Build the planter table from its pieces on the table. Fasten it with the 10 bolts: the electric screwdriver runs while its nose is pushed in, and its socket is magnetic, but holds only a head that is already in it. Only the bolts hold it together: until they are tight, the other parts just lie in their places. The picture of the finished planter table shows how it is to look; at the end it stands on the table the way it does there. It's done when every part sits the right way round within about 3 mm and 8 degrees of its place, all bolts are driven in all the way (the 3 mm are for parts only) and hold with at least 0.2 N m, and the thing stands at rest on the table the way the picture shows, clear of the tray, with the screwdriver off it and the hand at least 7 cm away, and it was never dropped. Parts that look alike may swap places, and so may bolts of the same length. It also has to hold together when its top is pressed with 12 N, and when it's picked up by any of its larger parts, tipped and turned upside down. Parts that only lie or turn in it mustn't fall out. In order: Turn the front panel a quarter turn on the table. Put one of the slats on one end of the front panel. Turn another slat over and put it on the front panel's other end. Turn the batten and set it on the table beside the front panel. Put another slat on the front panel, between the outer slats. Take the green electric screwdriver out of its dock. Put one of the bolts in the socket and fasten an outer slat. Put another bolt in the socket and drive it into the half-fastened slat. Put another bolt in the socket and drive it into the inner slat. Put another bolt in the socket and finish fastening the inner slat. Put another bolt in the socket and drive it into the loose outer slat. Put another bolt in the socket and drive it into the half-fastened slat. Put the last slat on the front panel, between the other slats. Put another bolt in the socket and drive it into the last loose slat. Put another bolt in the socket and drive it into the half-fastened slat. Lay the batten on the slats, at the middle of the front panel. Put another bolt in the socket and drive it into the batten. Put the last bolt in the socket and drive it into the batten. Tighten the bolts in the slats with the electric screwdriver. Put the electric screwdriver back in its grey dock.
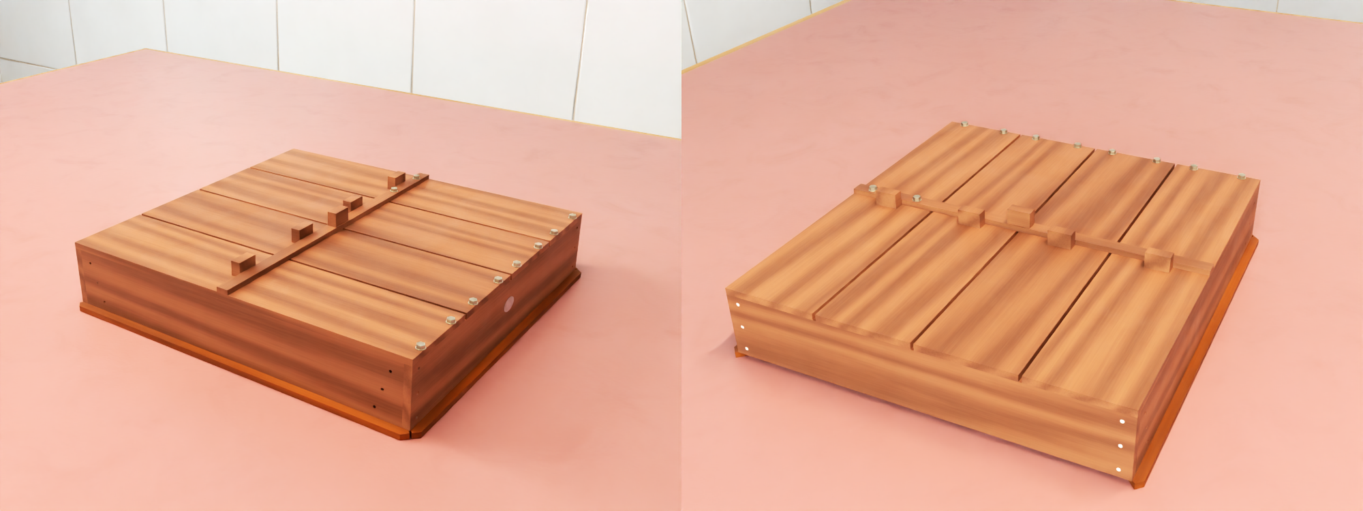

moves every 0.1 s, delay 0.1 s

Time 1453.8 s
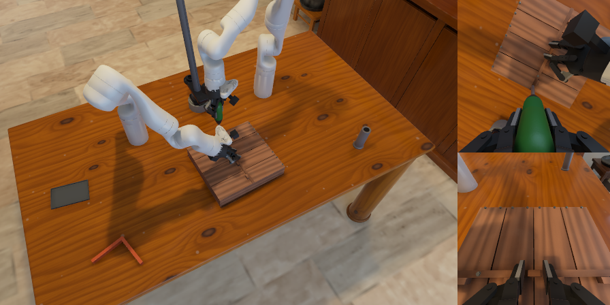C555 R509783447555577532550500413028e420658411 L491749473503600501445502417037e546635516

hold
hold
L501507499
hold
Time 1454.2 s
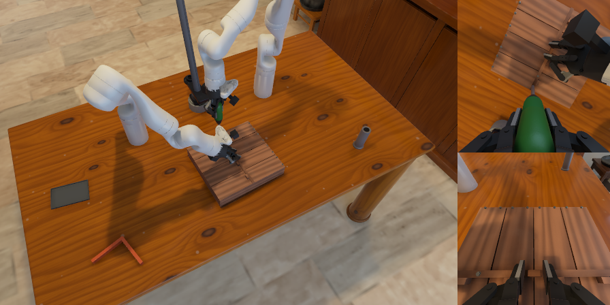C555 R510783447555577532550500413028e420658411 L491749473502600500445502417037e546635516

hold
hold
L500507500
hold
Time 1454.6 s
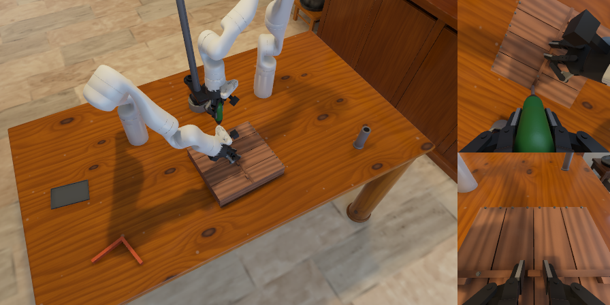C555 R510783447555577532550500413028e420658411 L491749473502600501445502417037e546635516

L500506499
L501502499
L501499500
L500498500
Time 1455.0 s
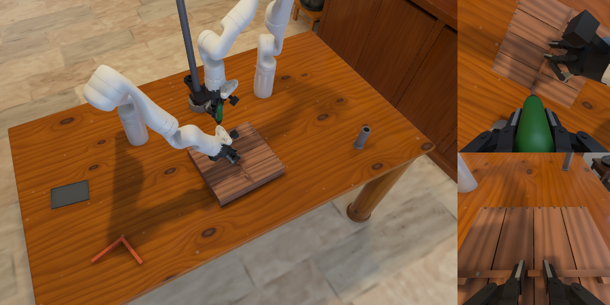C555 R510783447555577532550500413028e420658411 L491749473502600501445502416037e546635516

L500499500
L500499499
L499498500
L499498499
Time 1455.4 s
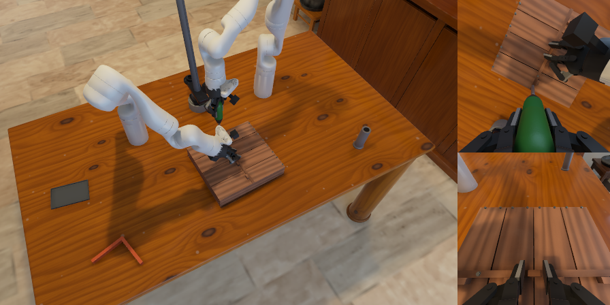C555 R509783447555577532550500413028e420658411 L491748474502600500445501417037e546635517

hold
hold
hold
hold
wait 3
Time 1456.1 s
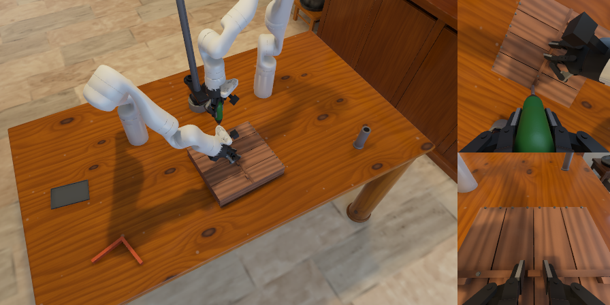C555 R510783447555577532550500413028e420658411 L491748474502600500445501417037e546635517

hold
hold
hold
hold
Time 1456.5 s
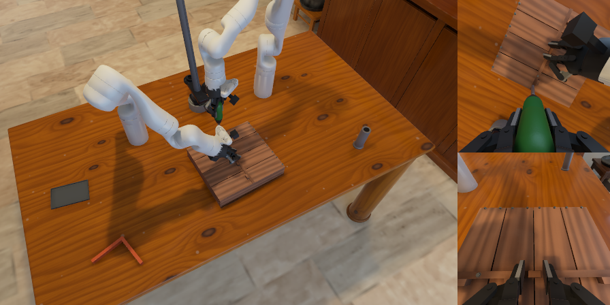C555 R510783447555577532550500413028e420658411 L491748473502600500445501417037e546635517

L500502500
L500508500
hold
L501502500
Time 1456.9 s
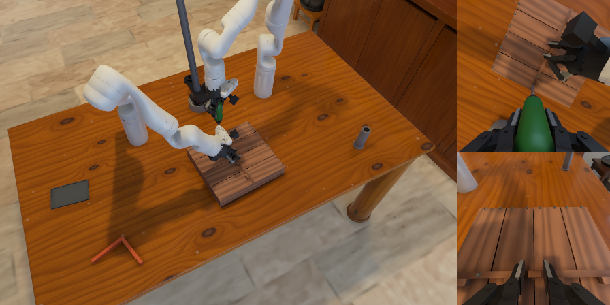C555 R509783447555577532550500413028e420658411 L491749473502600500445501417037e546635517

L501498500
L500498500
L500499500
hold
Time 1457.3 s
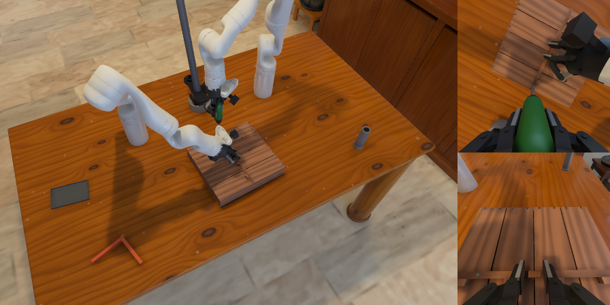C555 R509783447555577532550500413028e420658411 L491748473502600500445501417037e546635517

hold
hold
hold
hold
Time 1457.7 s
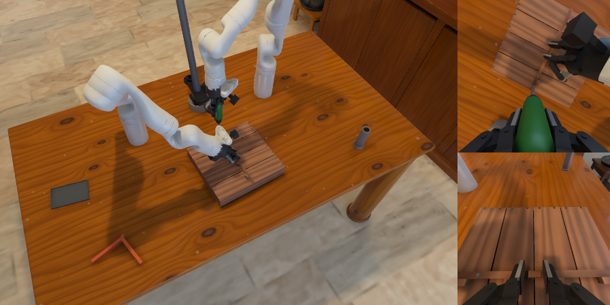C555 R510783447555577532550500413028e420658411 L491748473502600500445501417037e546635517

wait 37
L500499499500500500500
hold
hold
hold
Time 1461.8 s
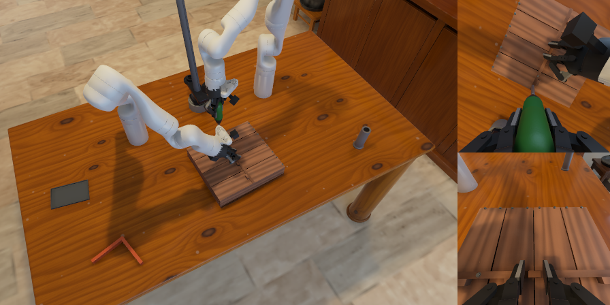C555 R509783447555577532550500413028e420658411 L491748473502600500445501417037e546635517

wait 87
L500498500
R501500500
L500496500
L500494499e503501499
R501500500 L501492498
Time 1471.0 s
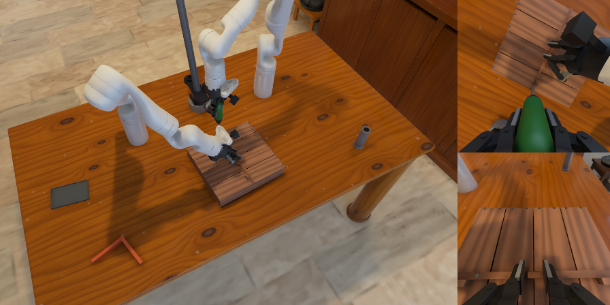C555 R510783447555577532550500413028e420658411 L491748473502600500445501417037e546635517

L502494497
R501500501 L505496493500500499500
R501500501 L508498487
L510500484500500499500
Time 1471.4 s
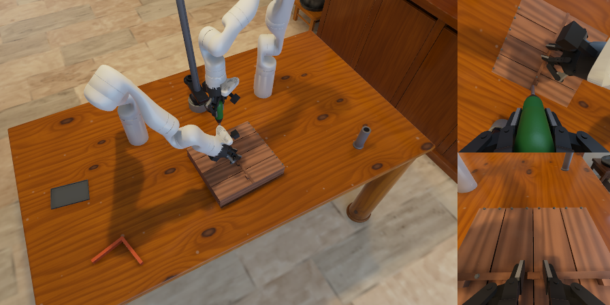C555 R510783447555577532550500413028e421658411 L492745471502600499445501417037e547635517

R501500500 L510502485
R501500500 L506502488
L503502493
L501501498
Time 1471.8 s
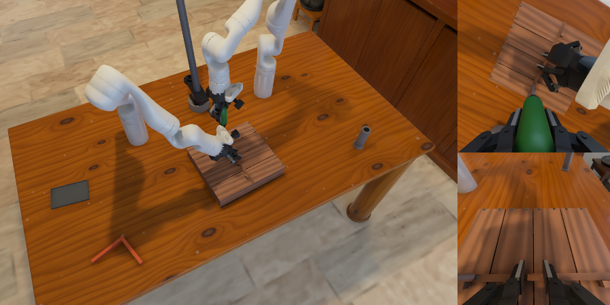C555 R511783447555577532550500413028e421658411 L496746465503600500445501417037e548636513

hold
hold
L500499500
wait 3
R501500500
hold
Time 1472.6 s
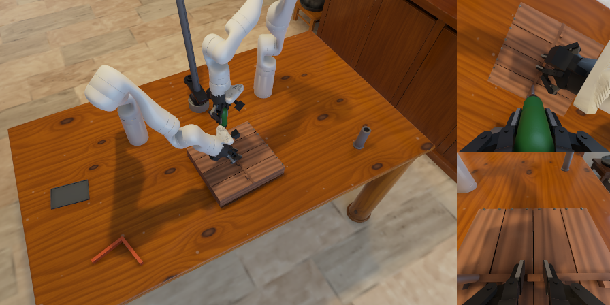C555 R511783447555577532550500413028e421658411 L496747465503600499445501417037e548636513

hold
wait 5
L501500499
L502501499501500501500
L503501499
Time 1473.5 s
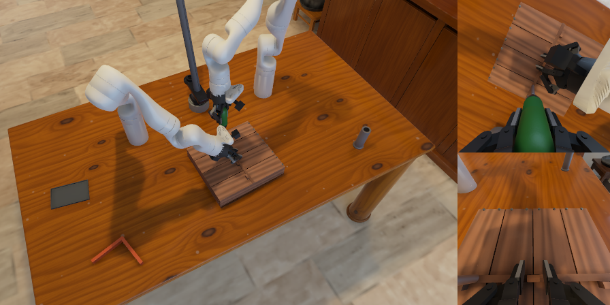C555 R511783447555577532550500413028e421658411 L496747465503600499445501417037e548636513

L501501499
L500501500
L500503501
L501508501
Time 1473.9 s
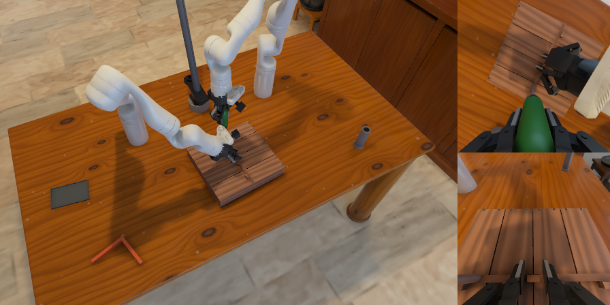C555 R511783447555577532550500413028e421658411 L497747464502600500445501417037e549637513

L500512500
L500507500
L501502501
L503499502
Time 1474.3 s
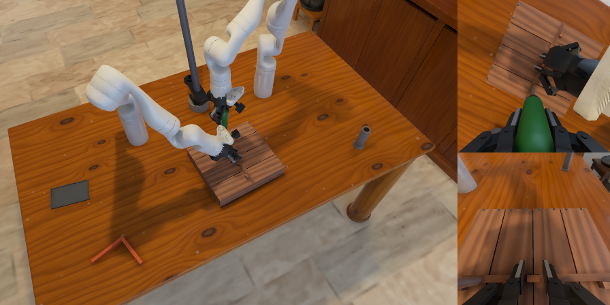C555 R511783447555577532550500413028e421658411 L496748464502600499445500417037e548637512

L503499501
hold
hold
hold
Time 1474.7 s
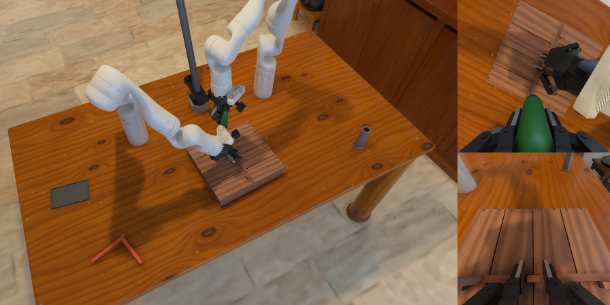C555 R511783447555577532550500413028e421658411 L496747464502600500445501417037e549636513

hold
hold
L501501501
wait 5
L500500501
L500499500
L500499500
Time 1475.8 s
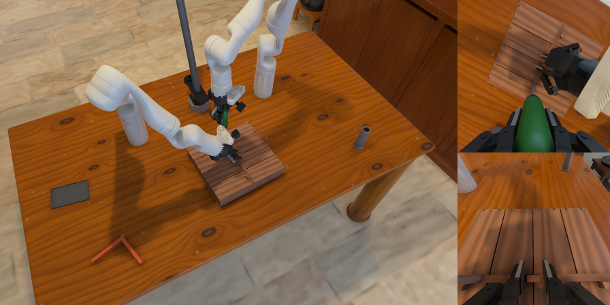C555 R511783447555577532550500413028e421658411 L497747464502600500445501417037e549636513

hold
hold
hold
hold
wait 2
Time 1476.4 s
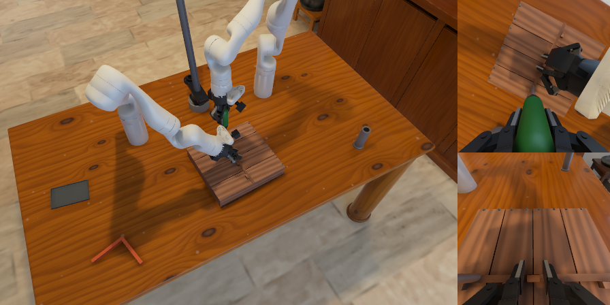C555 R511783447555577532550500413028e421658411 L497747464502600500445501417037e549636513

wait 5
L500498500
hold
L500496500
L500494500
L500490501
L500488503500500501500
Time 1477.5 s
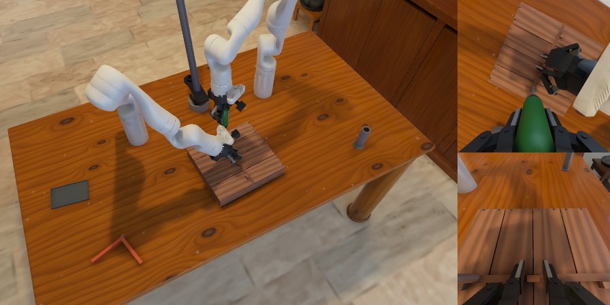C555 R511783447555577532550500413028e421658411 L497746464502600500445501417037e549636513

L498487505499500502500
L497492506
L498500507499500501500
L498506506499500501500
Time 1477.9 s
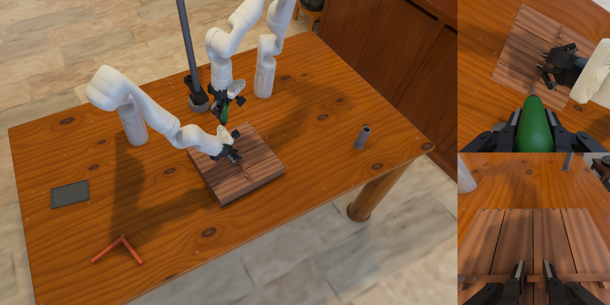C555 R511783447555577532550500413028e421658411 L496742466500600499445500417037e549634518

L499505502
L500502500500500501500
hold
hold
